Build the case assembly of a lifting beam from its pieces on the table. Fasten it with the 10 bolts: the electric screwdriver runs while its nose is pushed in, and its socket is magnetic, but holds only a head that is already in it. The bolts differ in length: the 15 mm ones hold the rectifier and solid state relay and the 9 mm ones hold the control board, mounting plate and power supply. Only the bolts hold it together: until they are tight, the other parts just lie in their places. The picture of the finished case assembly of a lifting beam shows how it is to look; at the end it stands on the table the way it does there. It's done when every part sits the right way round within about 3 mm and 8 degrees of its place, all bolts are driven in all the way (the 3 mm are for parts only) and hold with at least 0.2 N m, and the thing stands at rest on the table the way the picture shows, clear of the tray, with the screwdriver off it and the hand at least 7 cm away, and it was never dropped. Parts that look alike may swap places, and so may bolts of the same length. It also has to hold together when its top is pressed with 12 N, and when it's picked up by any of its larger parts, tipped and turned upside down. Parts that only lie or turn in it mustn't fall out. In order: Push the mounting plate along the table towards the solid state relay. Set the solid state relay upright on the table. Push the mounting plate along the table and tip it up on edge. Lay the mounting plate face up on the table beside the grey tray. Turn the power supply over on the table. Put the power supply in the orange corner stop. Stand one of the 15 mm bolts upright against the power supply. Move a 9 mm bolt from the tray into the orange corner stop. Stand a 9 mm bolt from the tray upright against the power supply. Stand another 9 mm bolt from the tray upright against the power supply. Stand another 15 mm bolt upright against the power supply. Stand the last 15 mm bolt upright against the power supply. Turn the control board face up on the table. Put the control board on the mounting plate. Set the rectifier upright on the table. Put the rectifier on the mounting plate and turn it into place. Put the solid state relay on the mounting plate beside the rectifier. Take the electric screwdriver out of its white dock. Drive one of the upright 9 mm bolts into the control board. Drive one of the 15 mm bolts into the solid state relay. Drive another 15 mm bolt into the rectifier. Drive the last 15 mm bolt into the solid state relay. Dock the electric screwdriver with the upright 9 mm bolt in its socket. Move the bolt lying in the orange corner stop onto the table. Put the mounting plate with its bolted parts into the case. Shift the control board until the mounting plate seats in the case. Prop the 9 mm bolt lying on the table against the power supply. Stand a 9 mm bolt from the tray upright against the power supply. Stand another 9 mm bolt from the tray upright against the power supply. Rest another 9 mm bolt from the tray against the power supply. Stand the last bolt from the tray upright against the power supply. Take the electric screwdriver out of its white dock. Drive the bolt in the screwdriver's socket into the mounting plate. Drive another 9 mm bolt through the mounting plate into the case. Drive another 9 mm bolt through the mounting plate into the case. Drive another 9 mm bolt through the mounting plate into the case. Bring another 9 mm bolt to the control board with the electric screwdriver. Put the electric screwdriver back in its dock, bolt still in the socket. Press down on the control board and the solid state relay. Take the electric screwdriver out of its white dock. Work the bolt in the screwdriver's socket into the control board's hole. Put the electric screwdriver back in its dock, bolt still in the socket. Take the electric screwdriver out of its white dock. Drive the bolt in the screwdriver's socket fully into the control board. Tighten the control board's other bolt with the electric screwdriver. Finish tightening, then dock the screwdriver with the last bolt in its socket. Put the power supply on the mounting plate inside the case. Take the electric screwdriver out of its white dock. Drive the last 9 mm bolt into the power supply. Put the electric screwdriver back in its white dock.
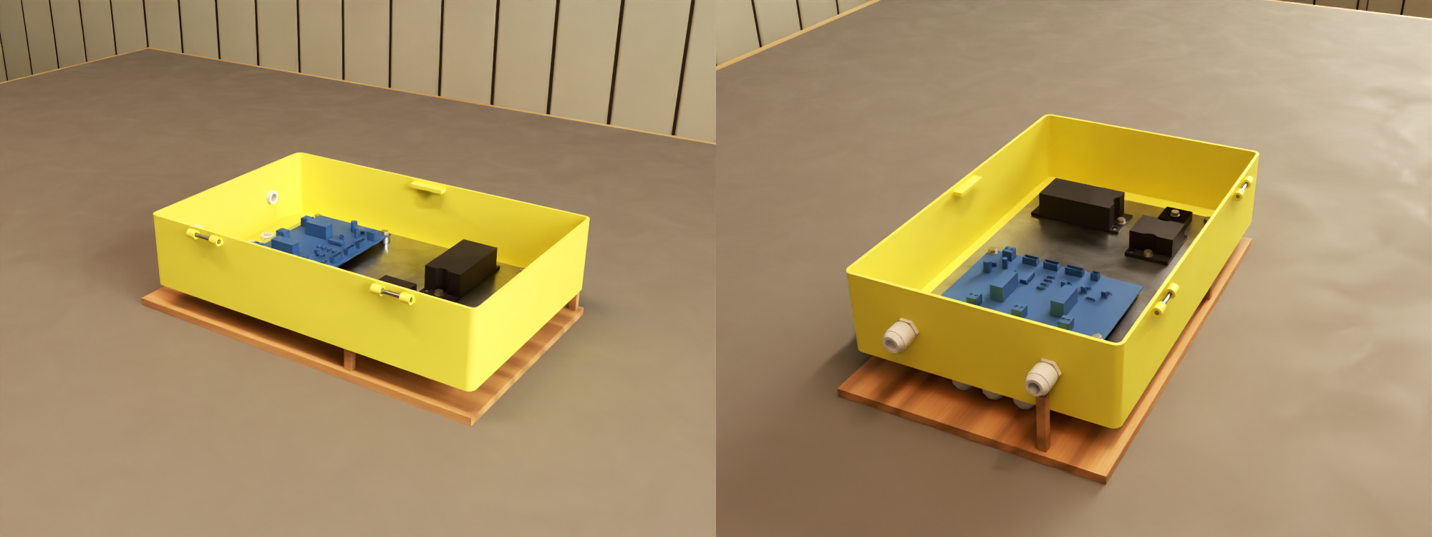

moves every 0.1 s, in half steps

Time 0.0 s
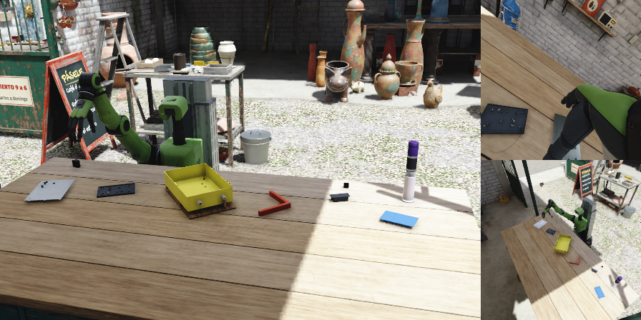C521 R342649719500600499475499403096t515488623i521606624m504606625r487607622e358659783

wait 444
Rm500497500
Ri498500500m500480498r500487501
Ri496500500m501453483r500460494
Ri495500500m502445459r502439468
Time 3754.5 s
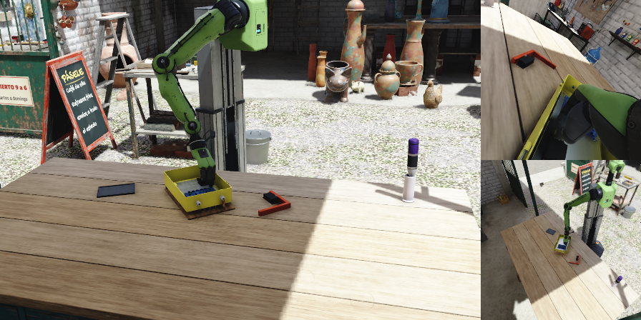C521 R465692689499600499544499410006t515532624i515562625m506543574r490540566e422589747

Rt500497501i499506502
Ri499507502
Rt500496501
hold
Ri499508501
Rt499495500
hold
Ri498509502
hold
hold
Ri498510501
Rt500495501
hold
Ri498510502
Rt500495502i498511502
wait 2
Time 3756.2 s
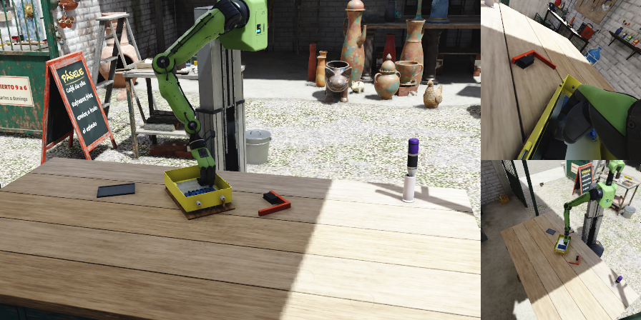C521 R465691689499600499544499410007t515531625i515563625m506543574r490540566e422589747

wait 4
Rt500494500i498511501
hold
hold
Ri498511502
hold
hold
Ri498512502
hold
hold
Rt500494502
hold
Ri498513502
Rt501494501
hold
hold
Ri498513501
hold
Rt501493500
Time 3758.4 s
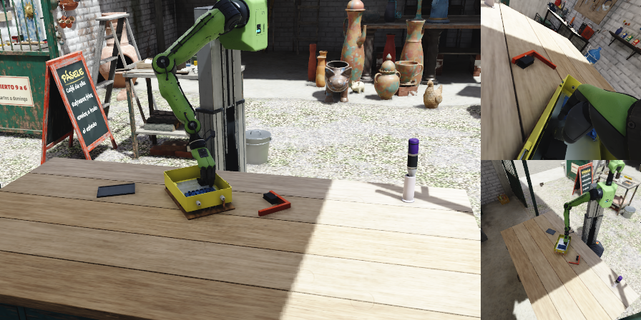C521 R465691689499600499544499410008t515531624i515563625m506543574r490540566e422588747

hold
hold
hold
Rt500493502
hold
hold
Rt500493501i498513502
hold
Rt500492501
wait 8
Ri498514502
hold
hold
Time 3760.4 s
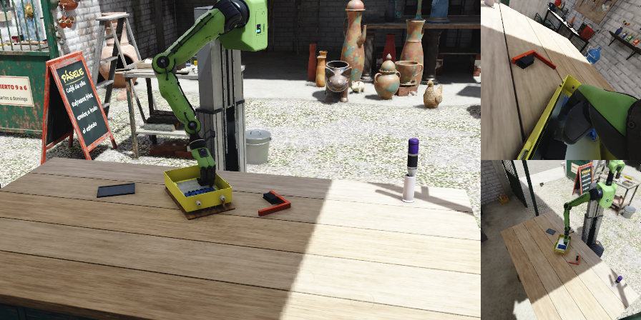C521 R465691689499600499544499410008t515530624i515563625m506543574r490540566e422589747

hold
hold
hold
hold
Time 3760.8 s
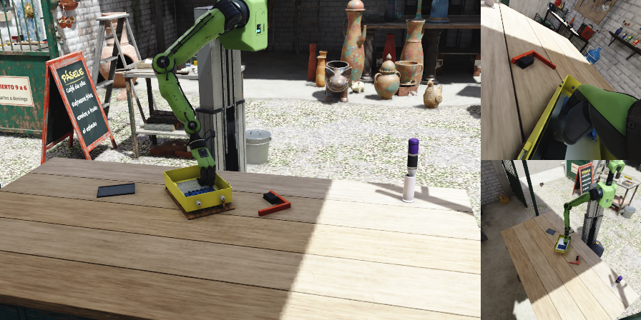C521 R465691689499600499544499410010t515529624i515564626m506543574r490540566e422589747

hold
hold
Rt500495501i498511502
Rt500496501
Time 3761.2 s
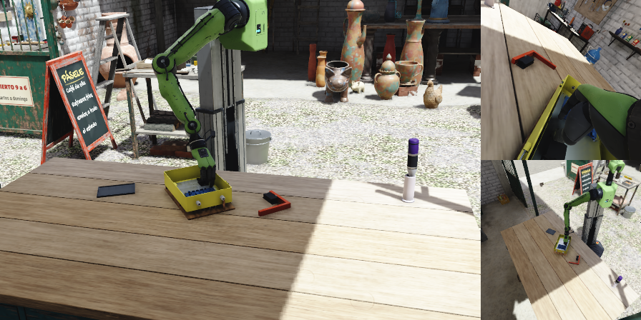C521 R465691688500600499544499410012t515528625i515566626m506543574r490540566e422589747

Rt500500501i499504501
Rt500503500i500499500
Rt500504499i500498499
Rt500505499i500497499
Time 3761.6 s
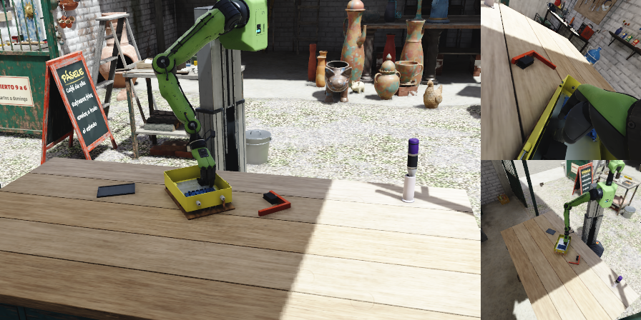C521 R465691689499600499544499410011t515528625i515565626m506543574r490540566e422589747

Rt500505499
Rt500505499
Ri500499500
hold
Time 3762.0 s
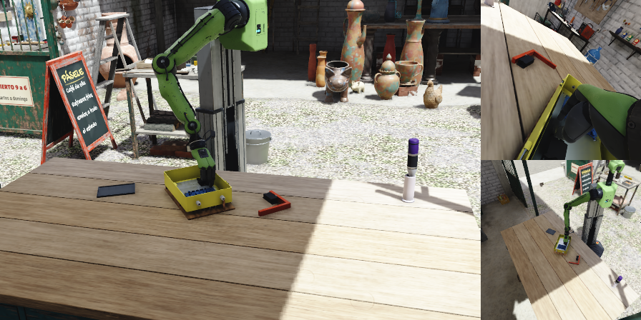C521 R465692689499600499544499410004t515534624i515562626m506543574r490540566e422589747

Rt500499500
Rt500496501i500502500
hold
Rt500497500
Rt500497500
Rt500496500i499502500
hold
Ri499503500
Rt500496501
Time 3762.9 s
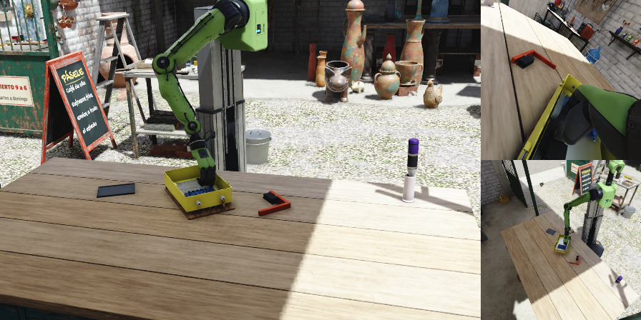C521 R465692688499600499544499410007t515531624i515563625m506543574r490540566e422589747

Ri499503500
Rt500495501i499504500
hold
hold
Ri499504501
Rt500494501
hold
Rt501494501i499504501
Rt501493502i499504502
hold
Ri499505501
hold
Ri499506501
Rt500492501i499506501
hold
hold
hold
Rt500491501i499507501
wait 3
Ri499508501
hold
hold
Rt501491501i499508501
hold
hold
Rt500490502i498509502
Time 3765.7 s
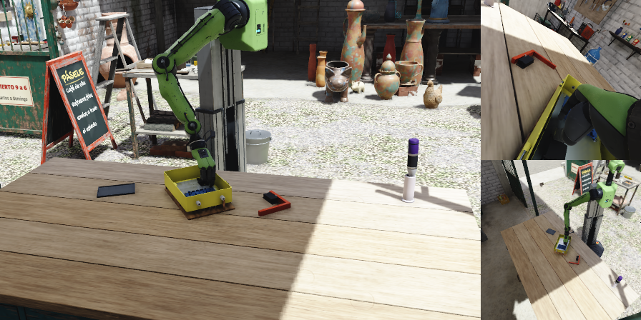C521 R465692688499600499544499410009t515530624i515563625m506543574r490540566e422589747

hold
hold
Ri499509501
hold
hold
Rt500490502
hold
hold
Rt500489501
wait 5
Ri498509502
hold
hold
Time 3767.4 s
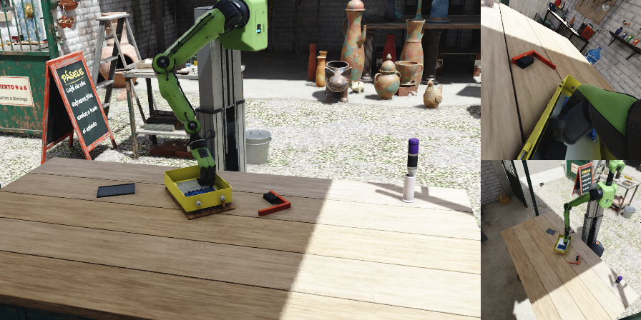C521 R465691688499600499544499410009t515529625i515564626m506543574r490540566e422589747

hold
hold
hold
hold
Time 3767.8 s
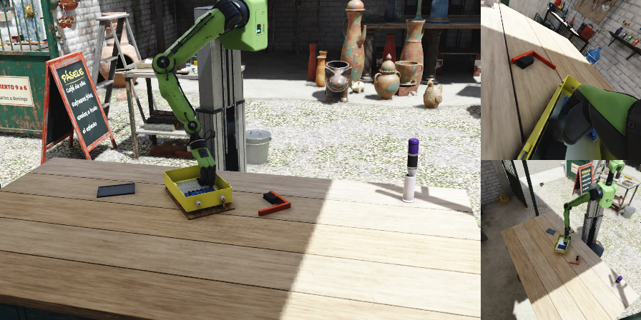C521 R465691688499600499544499410010t515529625i515564626m506543574r490540566e422589747

hold
Ri498510501
hold
Rt499490501
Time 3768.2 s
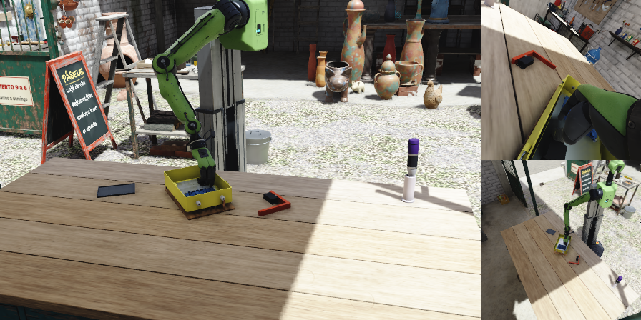C521 R465691688499600499544499410010t515529625i515564625m506543574r490540566e422589747

Ri498511501
hold
hold
hold
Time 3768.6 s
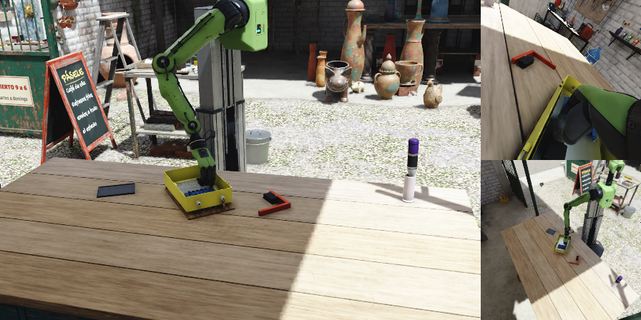C521 R465691688499600499544499410010t515529624i515564625m506543574r490540566e422589747

hold
hold
Rt500491500
Ri499509501
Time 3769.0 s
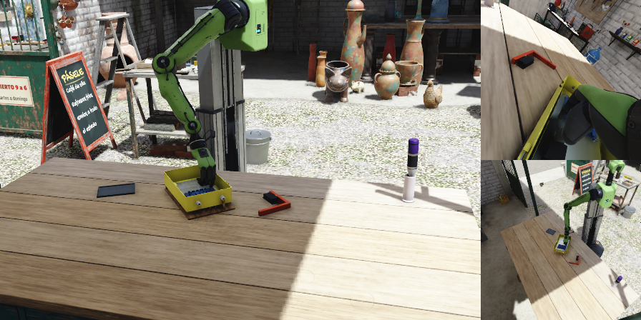C521 R465691688499600499544499410010t515529624i515565625m506543574r490540566e422589747

Rt500491501
Rt500501501i500499501
Rt500507501i500497501
Rt500503500i500496500
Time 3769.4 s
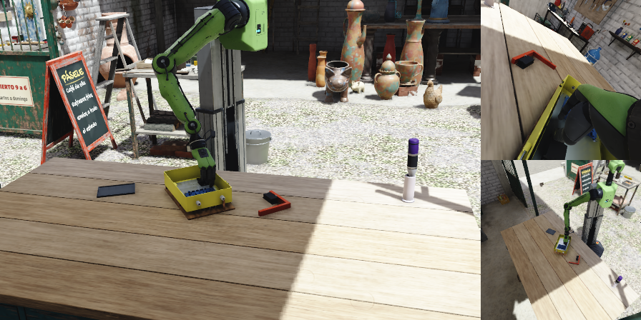C521 R465692689499600499544499410008t515530624i515564626m506543574r490540566e422589747

Rt500505500i501494500
Rt500505498i501494498
Rt502517495i503483494m500500498r500500498
Rt503529487i505472486m500500497r500500497
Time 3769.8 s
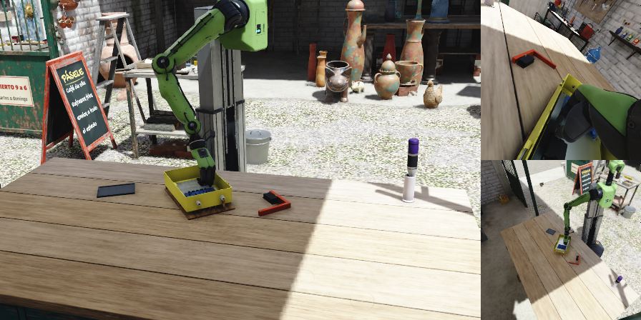C521 R465692689499600499544499410000t516538623i517554624m506543574r490540566e422589747

Rt504531484i506471483m500500497r500500497
Rt504527486i505475485m500500497r500500497
Rt504524488i504477487m500500497r500500497
Rt504522490i504479489m500500497r500500497
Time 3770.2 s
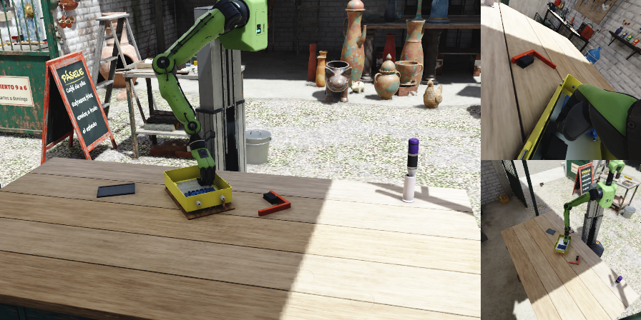C521 R465692689499600499544499410000t514542622i517550623m506543570r490540562e422589747

Rt503518492i503482491m500500497r500500497
Rt501494503i499507503m500500506r500500505
hold
hold
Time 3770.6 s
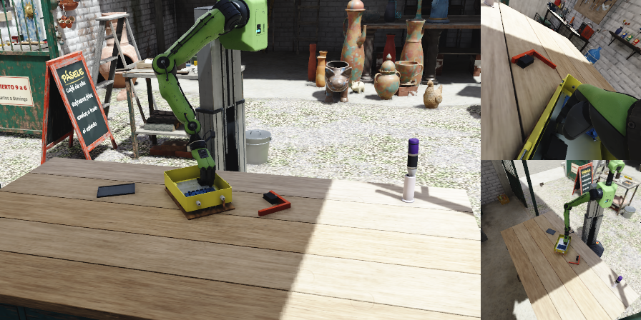C521 R465692689499600499544499410000t515538624i517556626m506543574r490540565e422589747

Rr500500502
Rt500499500
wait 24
R500496500
R500494500
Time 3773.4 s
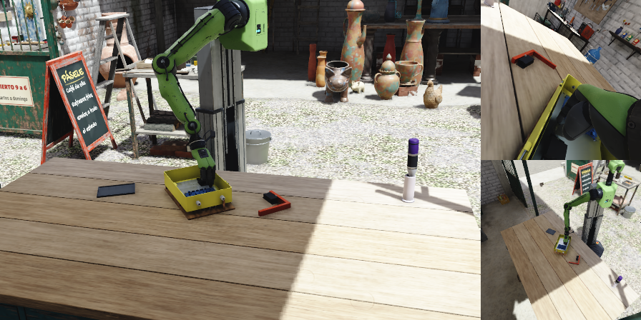C521 R465692688499600499544499410000t515536624i516557626m506543574r490540566e422589747

R500490500502500499500
R501486502
R500480500503500501500
R500474500504500503500
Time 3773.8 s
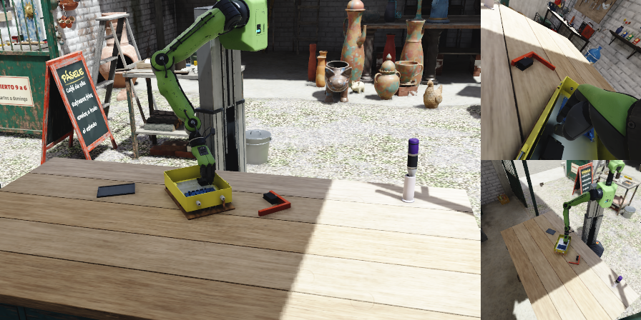C521 R465688689499600500544501410000t515536624i516557626m506544574r490540566e421585745

R499464498504500503500
R500458500506500504500
R500466500506500504500
R501480502
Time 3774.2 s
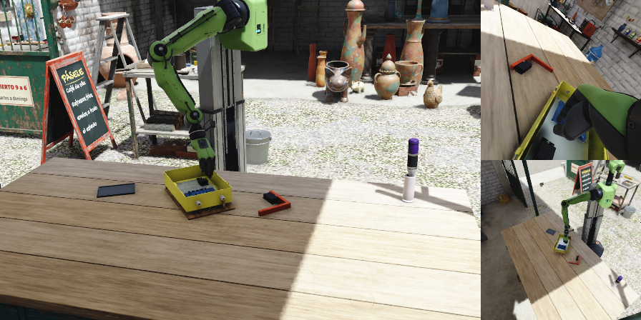C521 R465681688497600504544505410000t515536624i516557626m506544574r490540566e419575738

R501490502
R500496500
hold
hold
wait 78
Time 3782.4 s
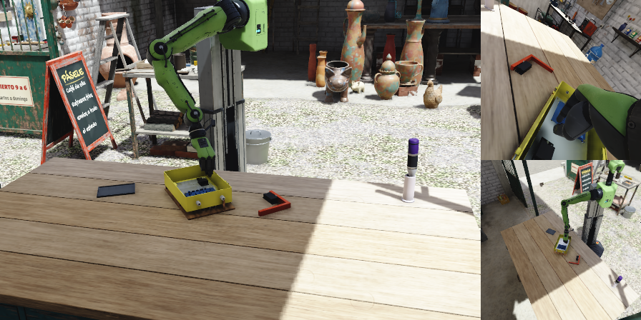C521 R465681688497600504544505410000t515536624i516557626m506544574r490540566e420573736

R501496502
R501492502501500502500
R500486500504500503500
R499482498504500503500
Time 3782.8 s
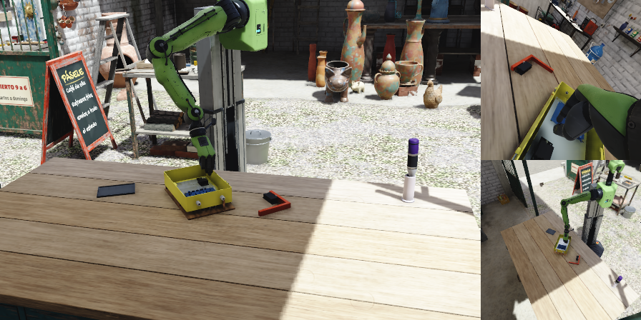C521 R464679689496600506544507410000t515536624i516557626m506544574r490540566e420571734

hold
R501494502
R501498502
R500498500500500500500
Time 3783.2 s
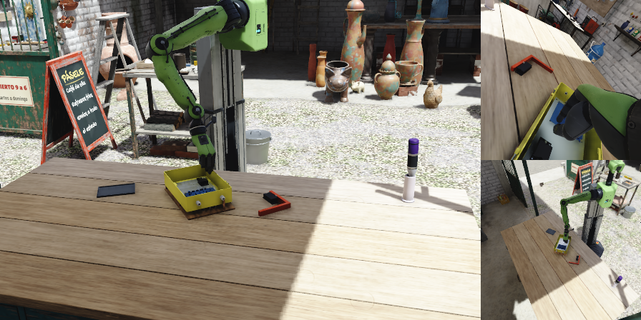C521 R465678689495600507543508410000t515536624i516557626m506544574r490540566e421568732

hold
hold
Rt499496501i499506501m500500503
Rt499482503i500521503m499504520r500499511
Rt499465502i502537501m498525542r499508536
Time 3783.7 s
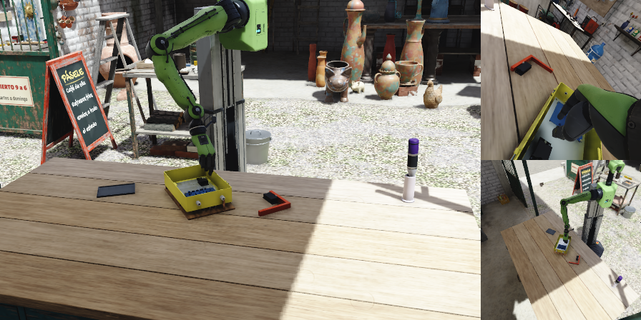C521 R464678688495600507543508410018t514526627i516572628m506544588r490538573e421568732

Rt500459498i504539497m498549545r497542553
Rt501469495i505527495m499557528r498559543
Rt501483496m500535508r499555518
Rm500518499r500527501
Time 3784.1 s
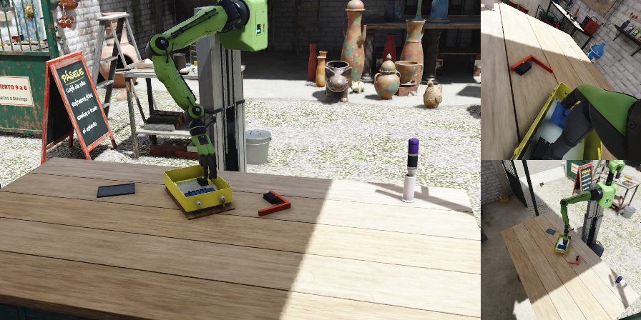C521 R464678688495600507543508410096t515489623i521602625m504601626r488599624e421568732

Rr500513498
Rm500504500
Rr500504499
hold
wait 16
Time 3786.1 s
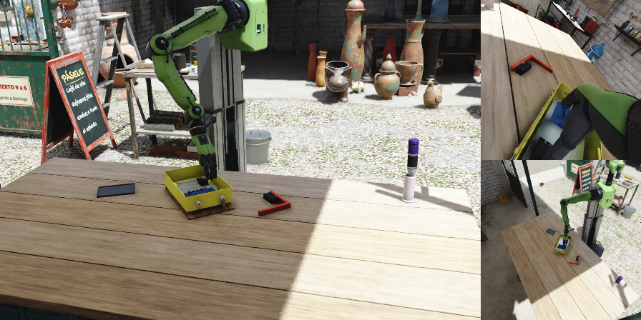C521 R464678688495600507543508410096t515487623i521602625m504606625r488607622e421568732

R501498502500504500500
R501496502500508500500
R500494500500514500500
R499490498500518500500
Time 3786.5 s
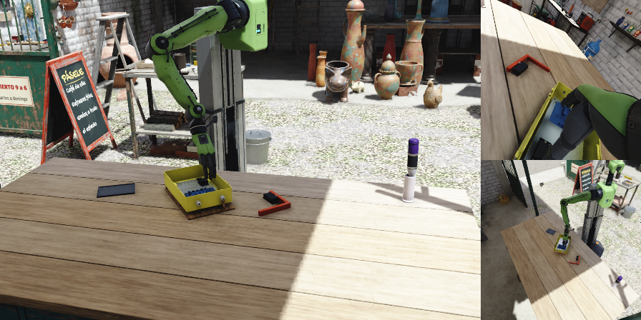C521 R465677688495600507537508407096t515487623i521602625m504606625r488607622e421567731

R500486500500524500500
R503482496498524501500
R517482481494506501500
R532482465489486505500
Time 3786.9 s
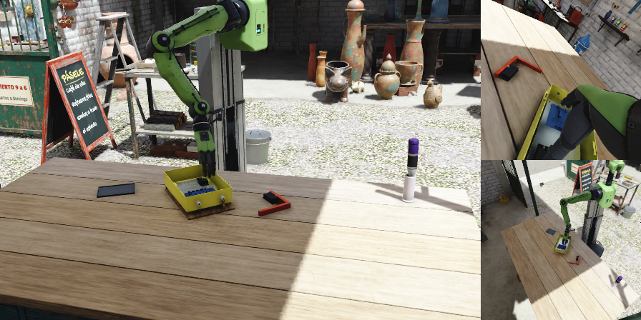C521 R467673686495600505528506404096t515487623i521602625m504606625r488607622e423564728

R540482454484474508500
R543482451482470509500
R545480450482468509500
R545478450480468509500
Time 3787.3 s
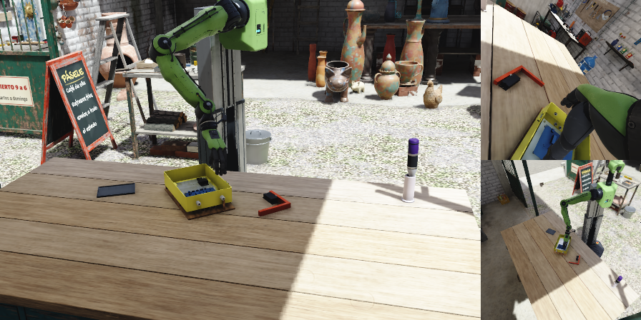C521 R475669675490599490548497412096t515487623i521602625m504606625r488607622e424568728

R545478450480470509500
R544476448478470510500
R544474448478472510500
R546470447476472511500
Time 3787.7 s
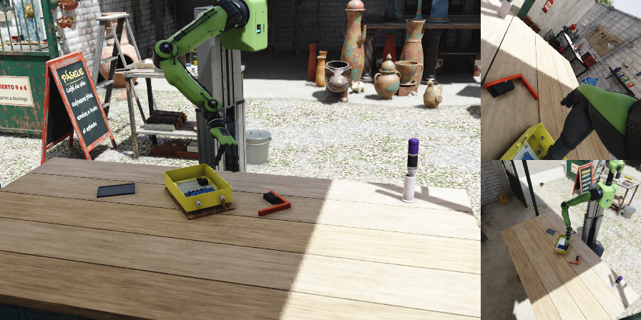C521 R484664664486595473566488426096t515487623i521602625m504606625r488607622e426574728

R546468447476472511500
R545466450476474514500
R545464450476476514500
R545462450474476515500
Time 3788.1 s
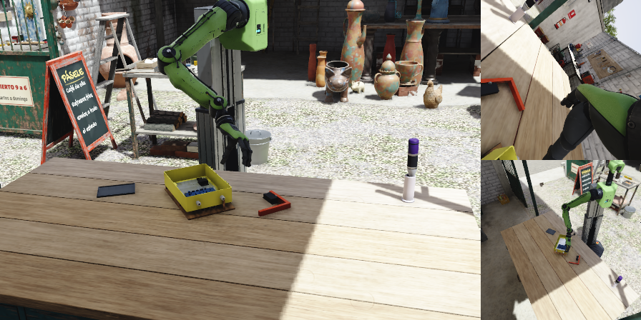C521 R493656653485588454580484442096t515487623i521602625m504606625r488607622e430579728

R545460450474476515500
R543458451474476515500
R543458451474478515500
R544456453472480515500
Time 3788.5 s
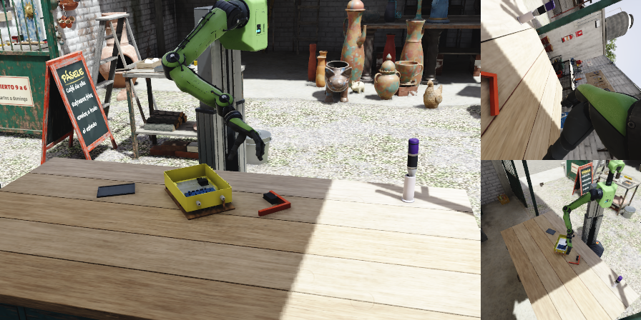C521 R502647643485575436590483459096t515487623i521602625m504606625r488607622e435584727

R545452454472480515500
R545448454470480516500
R543444455470482516500
R541442456470484516500
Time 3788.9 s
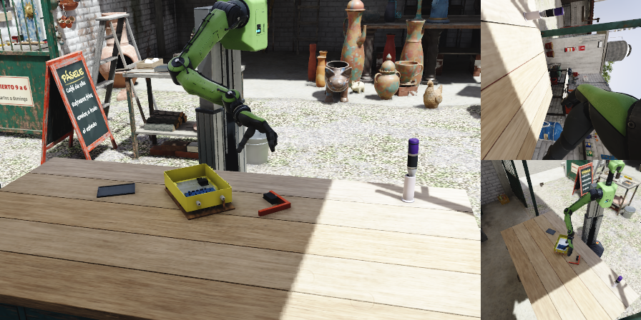C521 R511636633487559420596487475096t515487623i521602625m504606625r488607622e441588725

R541438456470486516500
R542438458469486519500
R543436460469488519500
R542434462469488519500
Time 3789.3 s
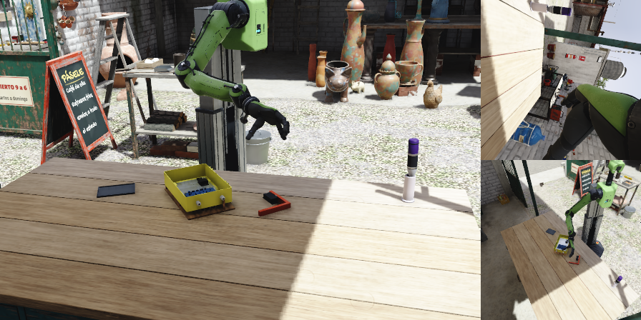C521 R519622624489538408599495486096t515487623i521602625m504606625r488607622e449591722

R539432466468488517500
R536434468470490516500
R531440472474494515500
R526450476477496513500
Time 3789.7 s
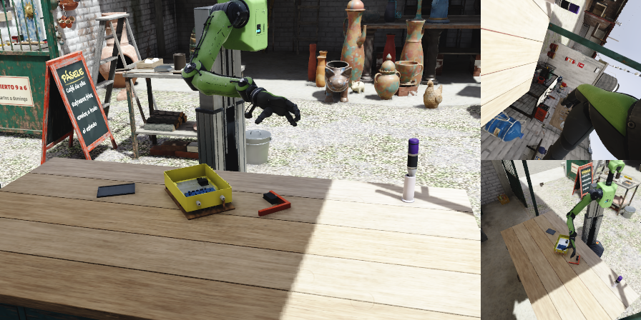C521 R526609618491518402600504492096t515487623i521602625m504606625r488607622e456593720

R523458483481496511500
R516468488486496509500
R508482494
R504492498496500502500
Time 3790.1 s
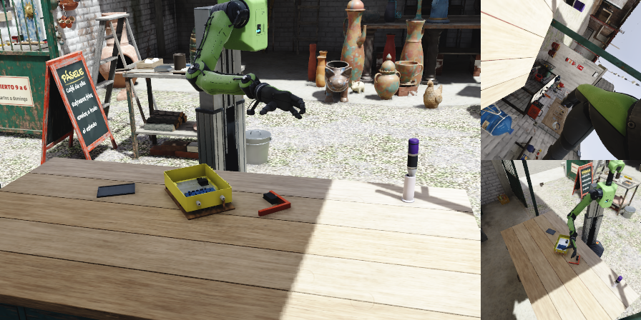C521 R529603615492509401599508493096t515487623i521602625m504606625r488607622e460593718

hold
R500500500500500500500
hold
B500500502
R511500504 B500500509
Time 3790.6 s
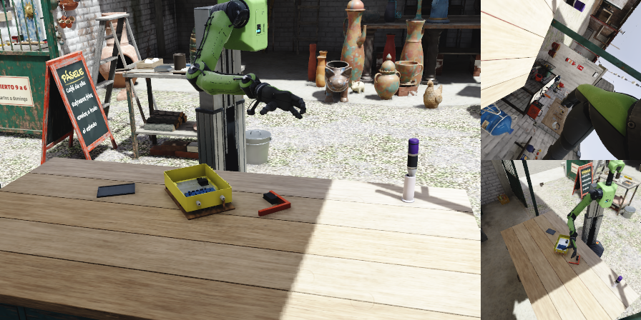C521 R530603616493509401599509493096t515487623i521602625m504606625r488607622e460593718

R531502510497496499500 B500500522
R561502517496494497500 B500500536
R583504525495494498500 B500500549
R590504531496494497500 B500500560
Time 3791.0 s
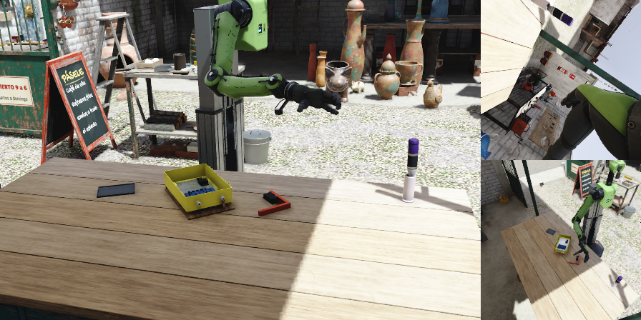C521 R565603626508506400599507508096t515487623i521602625m504606625r488607622e478599718

R582502532497494499500 B500500569
R569500534497494499500 B500500575
R552500531 B500500579
R533502524 B500500580
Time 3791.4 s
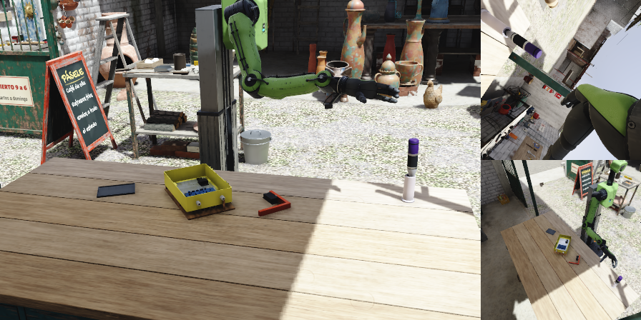C521 R619603654532505405594506532096t515487623i521602625m504606625r488607622e513604723

R516500515500498500500 B500500577
R499500503 B500500572
R484498490500500500500 B500500565
R470498474500502500500 B500500556
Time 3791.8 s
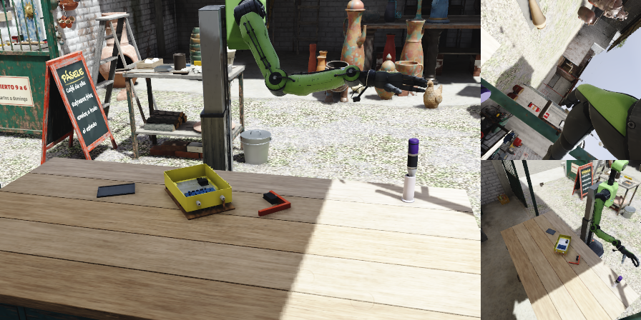C521 R651603682550505414586507550096t515487623i521602625m504606625r488607622e535604730

R460500462501504502500 B500500544
R451498448503504501500 B500500532
R443498436503506501500 B500500517
R440496429502506504500
